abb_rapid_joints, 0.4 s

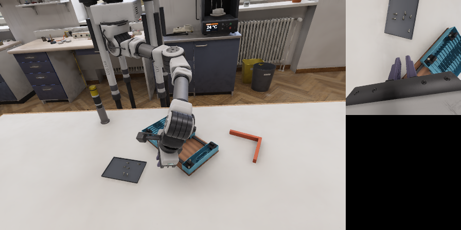R joints -58 87 97 59 68 96 74, 766 232 71, -24 -36 -90, -93 -19 32, 14. Torso joints 624. Base. Camera 1190 343 573, -81 -9 -58, -6 99 -8
MoveAbsJ [-57.7,86.9,97.1,58.8,67.5,96.4,74.2], vmax, fine, tool0;
g_MoveTo 14.1;
Set_torso [623.7];
Set_base [0.0,0.0,0.0];

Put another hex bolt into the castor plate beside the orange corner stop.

MoveAbsJ [-60.8,76.2,89.1,58.8,58.5,96.6,92.8], vmax, fine, tool0;
